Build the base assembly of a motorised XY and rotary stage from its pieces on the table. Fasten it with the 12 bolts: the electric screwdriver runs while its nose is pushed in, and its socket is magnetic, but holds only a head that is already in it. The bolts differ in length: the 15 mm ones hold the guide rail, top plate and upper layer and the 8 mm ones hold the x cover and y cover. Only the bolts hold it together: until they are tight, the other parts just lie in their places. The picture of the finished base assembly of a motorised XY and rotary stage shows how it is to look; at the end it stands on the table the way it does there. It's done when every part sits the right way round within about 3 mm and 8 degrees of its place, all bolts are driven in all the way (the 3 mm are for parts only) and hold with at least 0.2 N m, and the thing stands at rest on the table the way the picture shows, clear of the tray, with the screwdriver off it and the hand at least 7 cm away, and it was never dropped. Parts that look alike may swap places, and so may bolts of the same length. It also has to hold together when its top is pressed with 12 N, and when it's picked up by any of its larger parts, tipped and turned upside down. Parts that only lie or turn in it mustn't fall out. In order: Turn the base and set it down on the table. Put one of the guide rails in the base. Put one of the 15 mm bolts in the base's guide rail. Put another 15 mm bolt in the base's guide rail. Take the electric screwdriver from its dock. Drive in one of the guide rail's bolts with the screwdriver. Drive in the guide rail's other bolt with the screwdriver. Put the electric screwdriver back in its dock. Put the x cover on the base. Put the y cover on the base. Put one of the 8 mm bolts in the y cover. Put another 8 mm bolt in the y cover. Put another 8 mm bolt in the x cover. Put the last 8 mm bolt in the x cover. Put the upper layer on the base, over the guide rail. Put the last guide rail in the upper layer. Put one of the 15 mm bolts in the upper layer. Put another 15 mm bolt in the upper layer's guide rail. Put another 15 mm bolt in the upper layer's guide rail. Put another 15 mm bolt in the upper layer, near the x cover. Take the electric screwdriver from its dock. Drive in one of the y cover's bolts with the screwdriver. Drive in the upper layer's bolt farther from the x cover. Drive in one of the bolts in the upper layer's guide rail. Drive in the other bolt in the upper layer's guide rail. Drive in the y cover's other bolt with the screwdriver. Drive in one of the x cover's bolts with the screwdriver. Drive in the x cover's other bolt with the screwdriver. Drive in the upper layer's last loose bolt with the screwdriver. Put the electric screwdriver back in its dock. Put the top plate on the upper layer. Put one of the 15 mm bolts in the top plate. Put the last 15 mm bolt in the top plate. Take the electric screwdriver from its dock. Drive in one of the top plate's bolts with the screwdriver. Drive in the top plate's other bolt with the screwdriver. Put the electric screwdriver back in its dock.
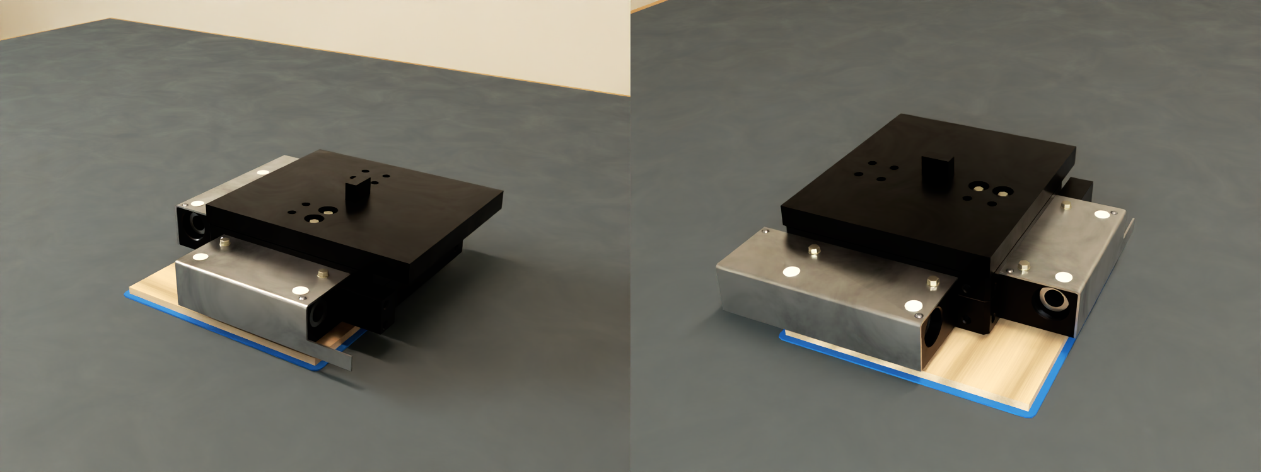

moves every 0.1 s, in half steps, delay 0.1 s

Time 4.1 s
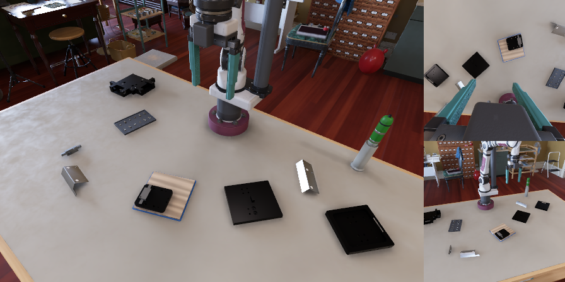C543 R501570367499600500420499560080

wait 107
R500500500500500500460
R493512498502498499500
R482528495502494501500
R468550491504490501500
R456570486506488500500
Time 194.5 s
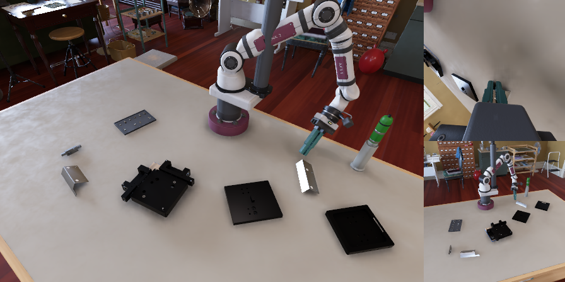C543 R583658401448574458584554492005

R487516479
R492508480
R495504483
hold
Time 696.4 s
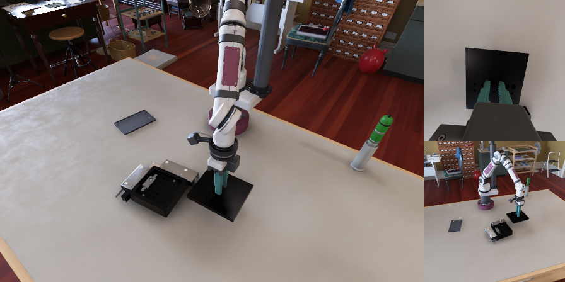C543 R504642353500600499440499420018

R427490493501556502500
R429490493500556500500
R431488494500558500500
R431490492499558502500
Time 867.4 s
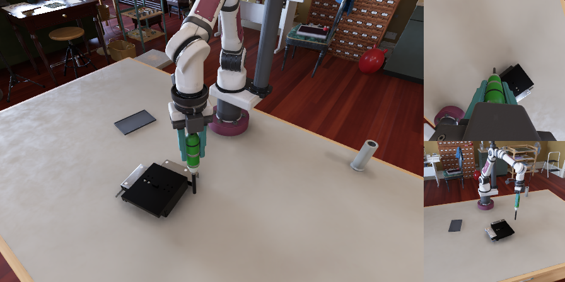C543 R498603347498600501408498461031

R609488486499462498500
R610488489499462498500
R611490495499462496500
R611490501499462496500
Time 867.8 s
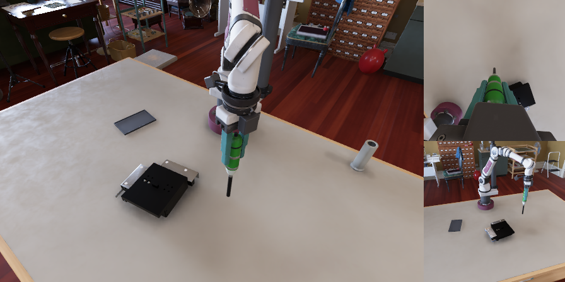C543 R519602345498600500420498440031

R609490506499462498500
R607492509499462498500
R607492515501462498500
R608490519501462498500
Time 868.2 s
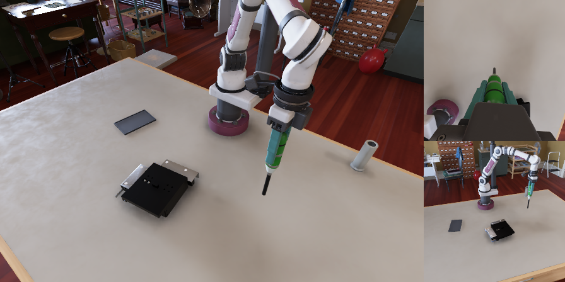C543 R542600346498600499440498420031

R610488523499462498500
R608488525499462498500
R606488530499464498500
R605486535501464498500
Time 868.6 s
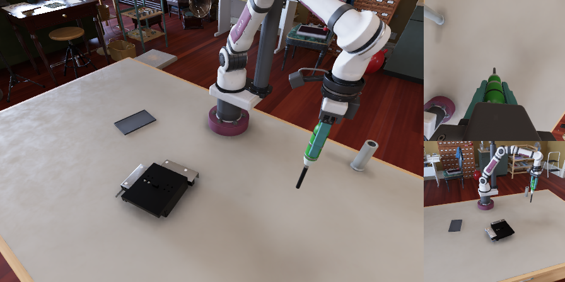C543 R566598351498600499465498406031

R605488541501462498500
R604490546499462498500
R601490549499464498500
R598490554501464498500
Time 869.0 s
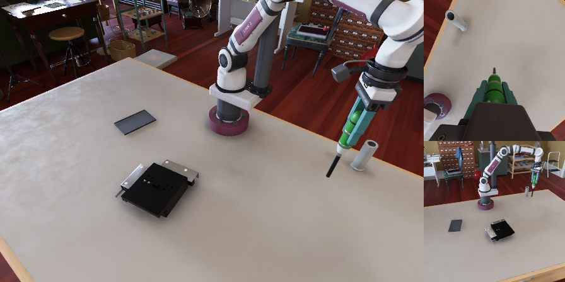C543 R588595359499600498492498400031

R595492557501462498500
R592492562501462498500
R587492565501464498500
R586490568499464498500
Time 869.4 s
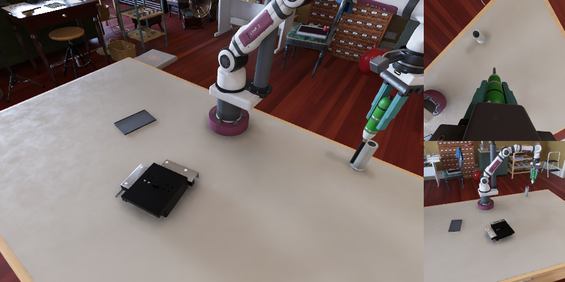C543 R608594372499600499519499402031

R584490570499464498500
R581488573501464498500
R570492564501468498500
R556498554501474498500
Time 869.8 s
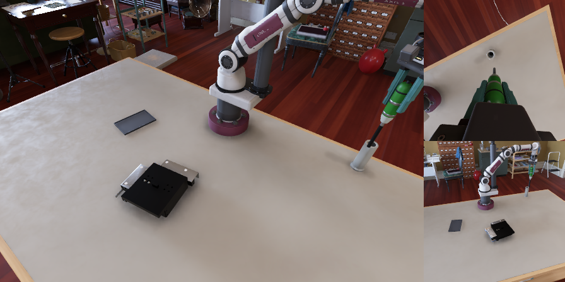C543 R626592387500600498544499410031

R533510534501484498500
R514518512
R504524501
R499528498500500500500
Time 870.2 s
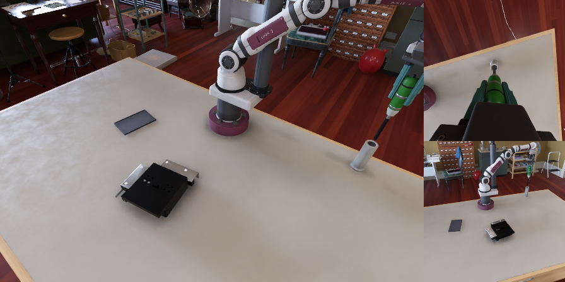C543 R632595393501600499553498415031

R499540498
R499556498
R498568499
R498574499
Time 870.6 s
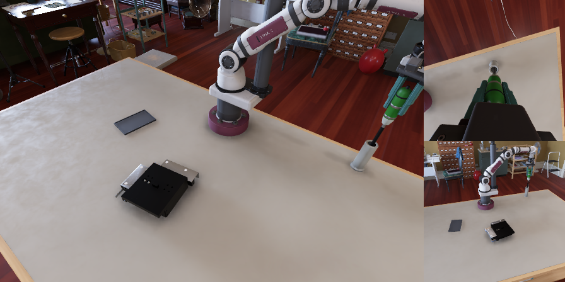C543 R632605392501600499553498415031

R498572499
R500566500
R500550500
R498532501
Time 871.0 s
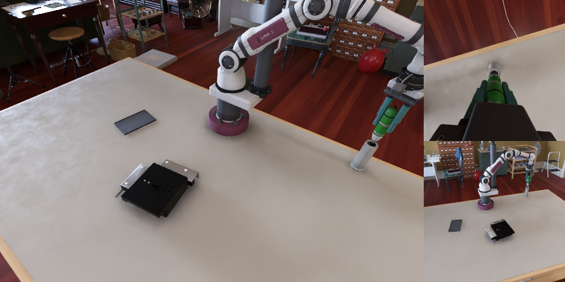C543 R632622392501600499552499415031

R498520501
R501514502
hold
R500502500
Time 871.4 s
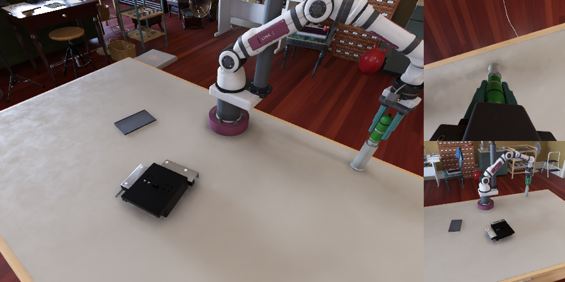C543 R632625393501600499552498415031

hold
hold
R498500501500500500519
hold
hold
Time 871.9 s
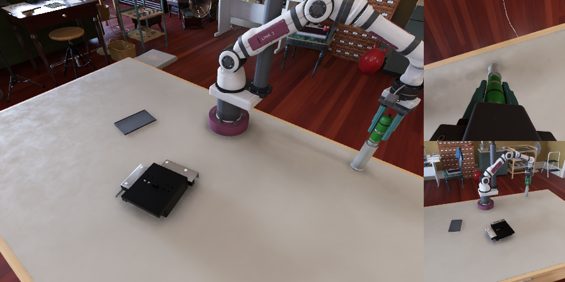C543 R632625393501600499552498415048

hold
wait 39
R494502495
R484500488
R471500480
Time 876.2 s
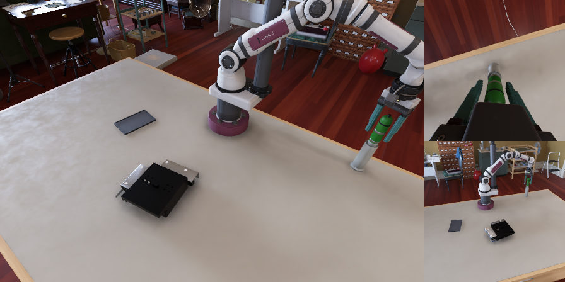C543 R631625392501600499552498415050

R458500471
R450496467
R448486468
R453470470
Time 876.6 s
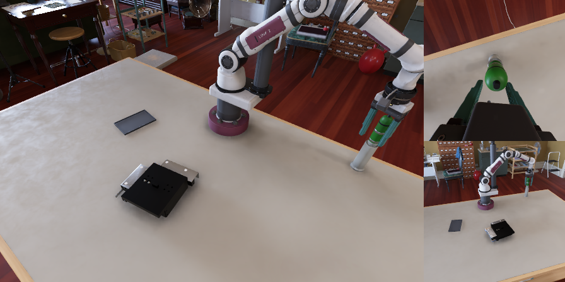C543 R622625386502600499552498415050

R459452475
R467446481
R478458488
R488476493
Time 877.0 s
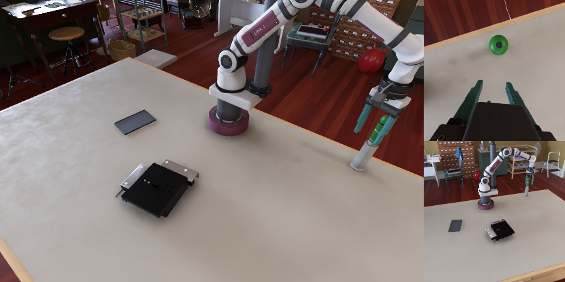C543 R614615381502600499552498415050

R495490497
hold
R500500500
hold
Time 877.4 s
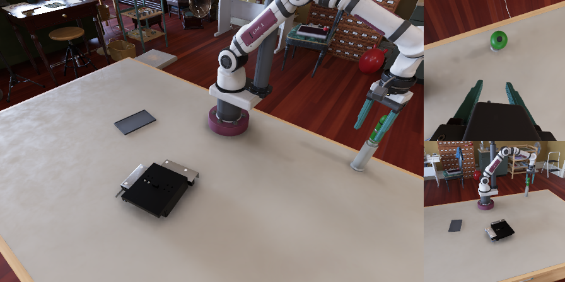C543 R613613381501600499552498415050

hold
hold
hold
hold
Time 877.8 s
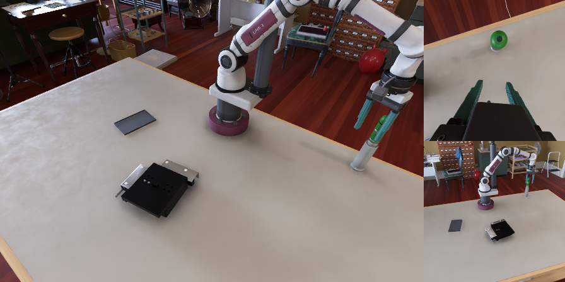C543 R613613381501600499552498415050

hold
hold
hold
hold
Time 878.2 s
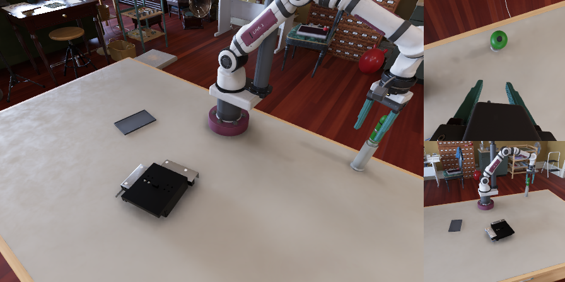C543 R613613381501600499552498415050

done
